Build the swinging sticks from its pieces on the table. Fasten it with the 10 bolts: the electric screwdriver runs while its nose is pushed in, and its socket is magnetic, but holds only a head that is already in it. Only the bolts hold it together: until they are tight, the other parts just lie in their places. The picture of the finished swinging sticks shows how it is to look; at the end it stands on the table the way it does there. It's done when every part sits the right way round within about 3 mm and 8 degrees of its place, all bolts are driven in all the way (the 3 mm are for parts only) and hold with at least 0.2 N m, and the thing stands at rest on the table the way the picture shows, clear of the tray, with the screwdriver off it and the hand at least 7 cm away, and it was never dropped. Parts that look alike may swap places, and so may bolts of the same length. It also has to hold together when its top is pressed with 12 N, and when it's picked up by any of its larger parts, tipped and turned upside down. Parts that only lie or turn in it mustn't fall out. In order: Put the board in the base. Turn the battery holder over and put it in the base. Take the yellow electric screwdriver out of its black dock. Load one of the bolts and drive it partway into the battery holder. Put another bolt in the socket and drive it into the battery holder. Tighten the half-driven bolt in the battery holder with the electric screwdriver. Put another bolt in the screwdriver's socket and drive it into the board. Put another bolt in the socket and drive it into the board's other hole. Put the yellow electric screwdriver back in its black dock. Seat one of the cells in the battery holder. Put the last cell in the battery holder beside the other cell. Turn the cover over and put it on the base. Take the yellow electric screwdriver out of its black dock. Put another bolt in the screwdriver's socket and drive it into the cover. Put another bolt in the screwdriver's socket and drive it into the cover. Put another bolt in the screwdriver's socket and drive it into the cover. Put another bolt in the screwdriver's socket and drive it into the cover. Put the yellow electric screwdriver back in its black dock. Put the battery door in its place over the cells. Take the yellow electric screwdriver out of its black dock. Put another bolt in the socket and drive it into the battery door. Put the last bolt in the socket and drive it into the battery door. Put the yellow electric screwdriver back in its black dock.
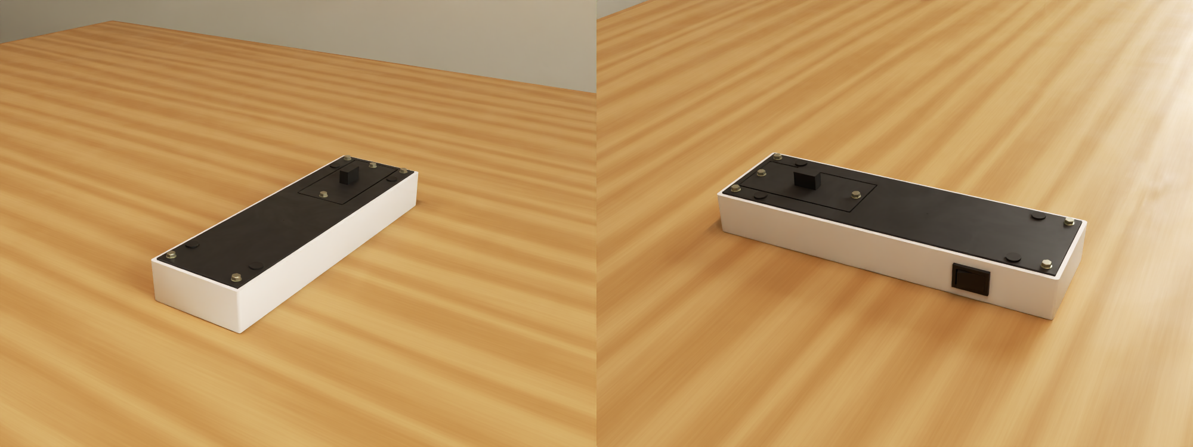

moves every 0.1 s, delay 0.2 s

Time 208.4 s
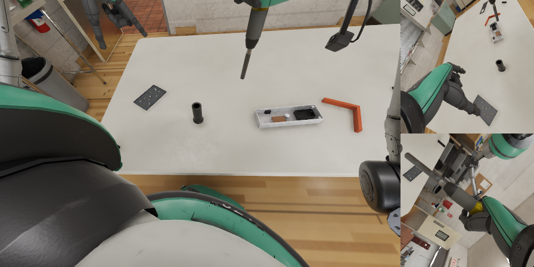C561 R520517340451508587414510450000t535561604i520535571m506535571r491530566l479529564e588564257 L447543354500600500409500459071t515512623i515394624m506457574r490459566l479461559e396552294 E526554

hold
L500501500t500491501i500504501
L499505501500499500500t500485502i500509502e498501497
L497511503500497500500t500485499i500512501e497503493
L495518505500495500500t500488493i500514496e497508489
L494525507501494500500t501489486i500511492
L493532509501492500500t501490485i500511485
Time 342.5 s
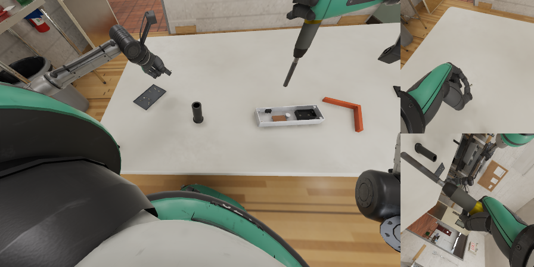C561 R550526345469521593406508467000t535563603i520536570m505535570r491531565l478530562e589569252 L467589376560580506551468420000t517461606i519448608m507457570r490459562l479461557e392546291 E526554

R465464485504494502500e505483509 L529486494504509484500
R465463485504494502500 L528486493504509484500
R465463485504494502500e505478512 L527487490504509484500
R465465485504494502500e505478512 L527487489505509484500
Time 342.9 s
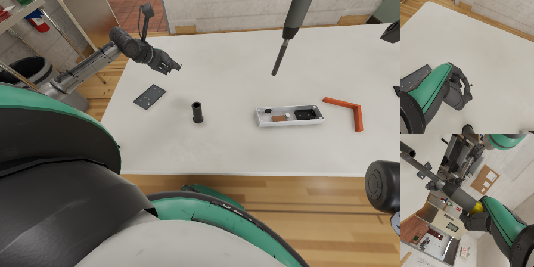C561 R538514340462515591408507461000t535563603i520536570m505535570r491531565l478530562e590564255 L478583375575567502535463414000t517461606i519448608m507457570r490459562l479461557e393552290 E526554

R469468487503495502500e507476510 L526488487505509484500
R472471488503495502500e503479509 L526489484504509484500
R480478491502496501500 L526489482504509484500
R487485493502497501500 L526489480504510484500
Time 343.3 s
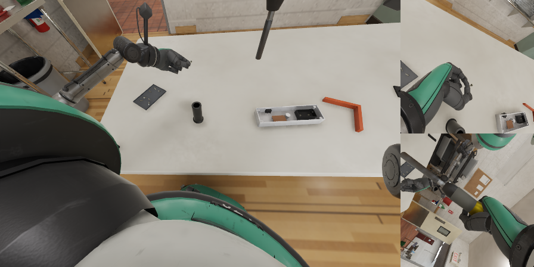C561 R522498334454509589412507454000t535563603i520536570m505535570r491531565l478530562e591555260 L491577369588546494513463408000t517461606i519448608m507457570r490459562l479461557e395559287 E526554

R493493497 L525490478504510484500
L525491476504509484500
L524491474504509484500
R501499499 L524491471504509484500
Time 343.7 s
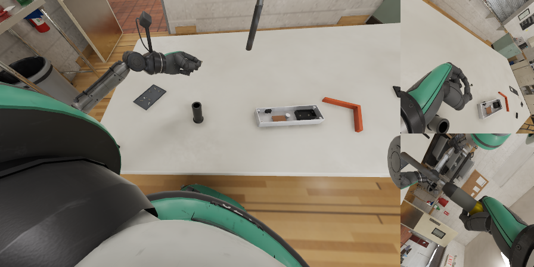C561 R517493332451506587413507451000t535563603i520536570m505535570r491531565l478530562e591551263 L502572360595527483492467406000t517461606i519448608m507457570r490459562l479461557e398566283 E526554

L523492468504509484500
Rr498510490 L523493466504509484500t501499499
L523493464504509484500
L523493463504509484500
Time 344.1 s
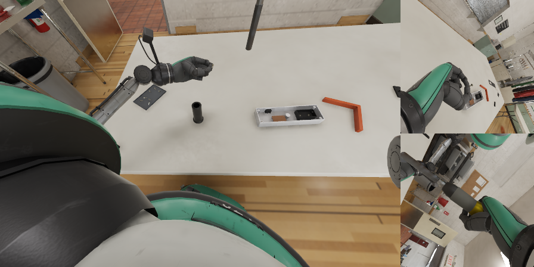C561 R517493332451506587413507451000t535563603i520536570m505535570r491531565l478530562e591551263 L511568348596507472475476406000t517461606i519448608m507457570r490459562l479461557e402575277 E526554

Rm499508486 L522494461504510484500
L521494459504510484500
L519495461503509486500
L516496465503507488500
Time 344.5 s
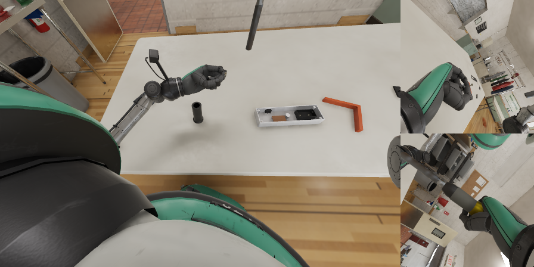C561 R517493332451506587413507451000t535563603i520536570m505535570r491531565l478530562e591551263 L520565332591488460459488410000t518461606i519449608m507457570r490459562l479461557e412586267 E526554

Ri501508486m500508487 L512497474503505491500
L508498482502504493500
Rt498504498 L504499491
hold
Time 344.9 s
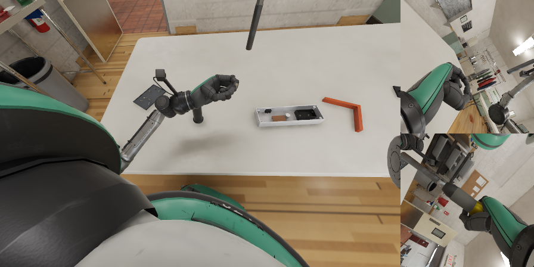C561 R517493332451506587413507451000t535563603i520536570m505535570r491531565l478530562e591551263 L525563320584476452450499413000t518461606i519449608m507457570r490459562l479461557e421592257 E526554

Rt498505498
Rt499503499r499511490
Rt499502499
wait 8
Lt500498499
hold
hold
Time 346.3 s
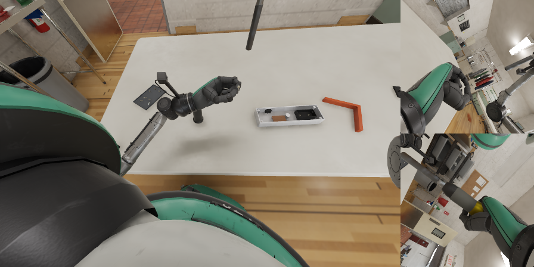C561 R517493332451506587413507451000t535563603i520536570m505535570r491531565l478530562e591551263 L526563318583474450449500414000t518461606i519449608m507457570r490459562l479461557e423593255 E526554

Ri502508486
hold
hold
hold
hold
hold
hold
Rm500508488
hold
hold
Ri501508486
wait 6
R500503500499502499500 L499499499501500500500
R501507500499504499500 L499499500502500501500
R503516501500508500500 L500499500503500502500
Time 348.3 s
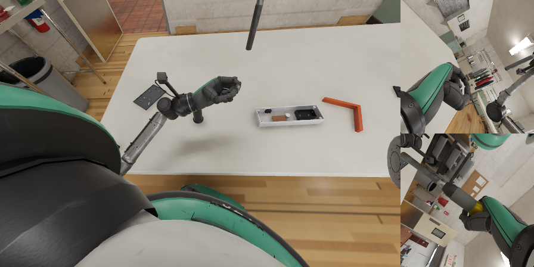C561 R517493332451506587413507451000t535562603i520536570m506535570r491531565l478530562e591551263 L526563318583474450449500414000t518461606i519448608m507457570r490459562l479461557e423593255 E526554

R505525502500511500500 L500499500504500502500
R505534502500514500500 L500499500505500502500
R505536502499515500500 L500499500504500502500t499498499
R503533501499513500500 L500500500503500501500
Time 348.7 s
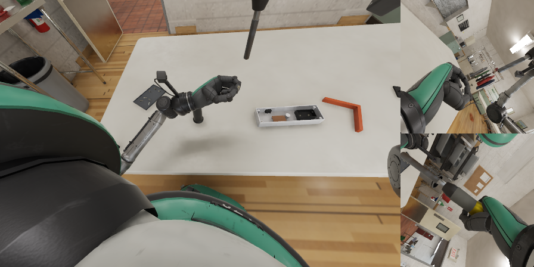C561 R518499333460506592409507460000t535563603i520536570m506535570r491531565l478530562e593556259 L526563318583478450449502414000t518461606i519449608m507457570r490459562l479461557e422593256 E526554

R502526500500509500500
R501517500500505500500
R501510500
L500499499
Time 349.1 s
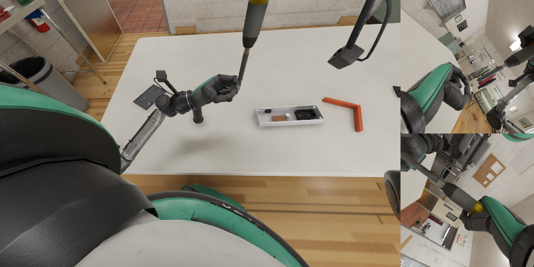C561 R520513334477505597403507477000t535563603i520536570m506535570r491531565l478530562e595564251 L526563318584481449449505414000t517461606i519448608m507457570r490459562l479461557e422593257 E526554

hold
hold
L500499500
hold
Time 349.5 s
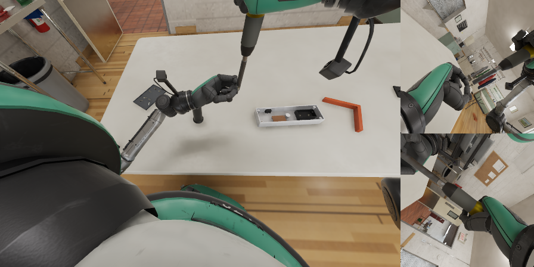C561 R521516334479505598403507478000t535563603i520536570m506535570r491531565l478530562e595566249 L526563318584481449449505414000t517461606i519448608m507457570r490459562l479461557e422592257 E526554

hold
Lt501499499
Rl500509485
hold
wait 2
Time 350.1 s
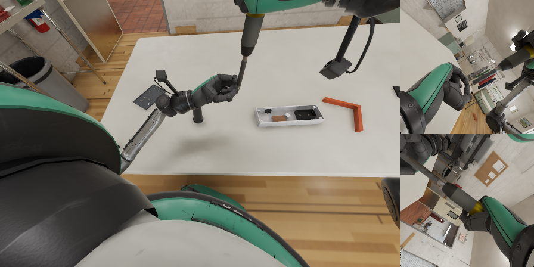C561 R521515334479505598403507478000t535563603i520536570m506535570r491531565l478530562e595566249 L526563318584481449449505414000t517461606i519449608m507457570r490459562l479461557e422592257 E526554

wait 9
Rl500509486
hold
hold
hold
hold
hold
hold
hold
hold
Rm499509488
hold
hold
R500500499
R500500498
R500501498
hold
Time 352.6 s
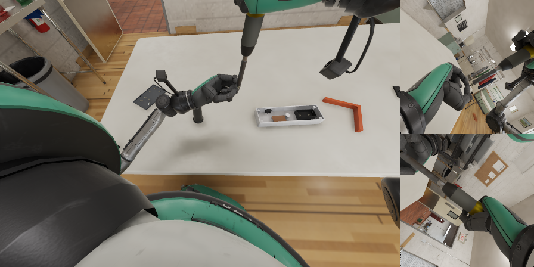C561 R521516334479505598403507478000t535563603i520536570m505535570r491531565l478530562e595566249 L526563318584481449449505414000t517461606i519449608m507457570r490459562l479461557e422592257 E526554

hold
R500500500
R500501500i501508485
hold
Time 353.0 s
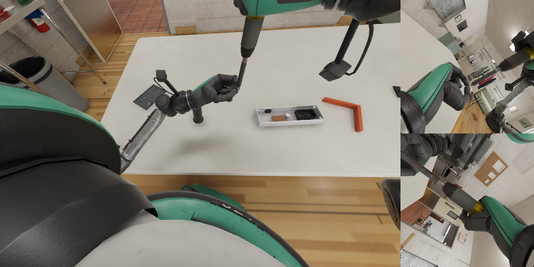C561 R521516334479505598403507478000t535563603i520536570m505535570r491531565l478530562e595566249 L526563318584481449449505414000t517461606i519449608m507457570r490459562l479461557e422592257 E526554

Rm500508487
R500500500
R500501500 Lt500498500
R500501499
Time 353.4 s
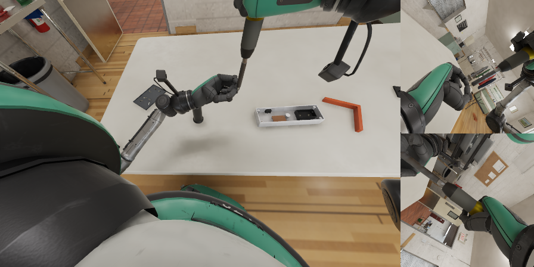C561 R521516334479505598403507478000t535563603i520536570m505535570r491531565l478530562e595566248 L526563318584481449449505414000t517461606i519449608m507457570r490459562l479461557e422592257 E526554

hold
R500500499
hold
R500500500
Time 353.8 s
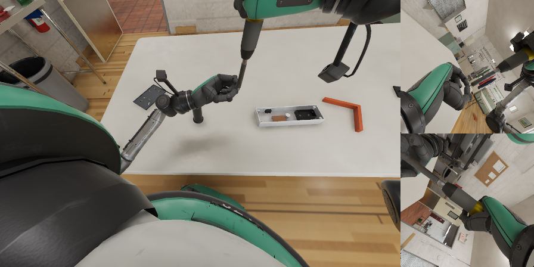C561 R521517333479505598403507478000t535563603i520536570m505535570r491531565l478530562e595566248 L526563318584481449449505414000t517461607i519448608m507457570r490459562l479461557e422592257 E526554

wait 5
Rl499509486 Lt501499499
Lr500500501
Lm500500501l500500501
hold
hold
Ri501508486m500508487 Lt500499500
Rr499510489
hold
R500498500t499503498l500509486 Lm500500501r500501501
R500496500t499504498
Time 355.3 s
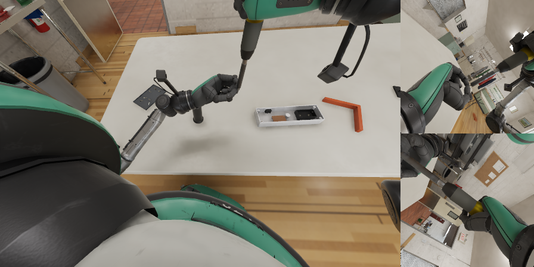C561 R521517334479505598403507478000t535563603i520536570m506535570r491531565l478530562e595567248 L526563318584481449449505414000t518461606i519448608m507457571r490459563l479461557e422592257 E526554

R500492499t499504497
R500489499t498505497
R500488499t499503498r499511490
R500490500
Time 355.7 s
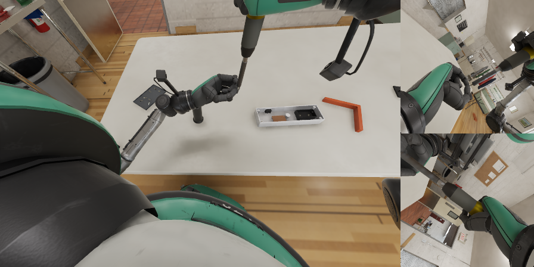C561 R521515334479505598403507478000t535563603i520536570m506535570r491531565l478530562e596566249 L526563318584481449449505414000t518461606i519449608m507457572r490460564l479461557e422592257 E526554

R500493500t499502499
Rt499503499
hold
L500500499
